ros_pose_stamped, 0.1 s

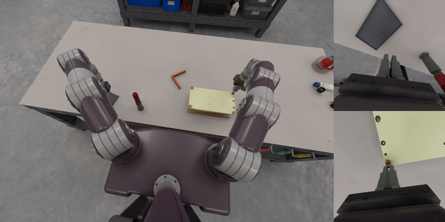R 575 -369 135, -1 1 -100, 0 100 1, 5. L 382 473 115, -21 -14 -97, 30 -95 7, 9. Base. Camera 3 10 930, 39 6 -92, 16 -99 0
right_pose: {position: {x: 0.5753, y: -0.3692, z: 0.1349}, orientation: {x: 0.001, y: -1.000, z: -0.003, w: 0.006}}
right_gripper: {position: 0.0045}
left_pose: {position: {x: 0.3817, y: 0.4731, z: 0.1145}, orientation: {x: 0.982, y: 0.144, z: -0.113, w: 0.054}}
left_gripper: {position: 0.0093}
base: {forward: 0.0000, left: 0.0000, turn_left: 0.000}

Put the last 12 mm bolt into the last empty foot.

right_pose: {position: {x: 0.5753, y: -0.3688, z: 0.1351}, orientation: {x: 0.001, y: -1.000, z: -0.004, w: 0.006}}
right_gripper: {position: 0.0000}
left_pose: {position: {x: 0.3777, y: 0.4970, z: 0.0654}, orientation: {x: 0.974, y: 0.195, z: -0.111, w: 0.030}}
left_gripper: {position: 0.0096}
base: {forward: 0.0000, left: -0.0001, turn_left: 0.000}
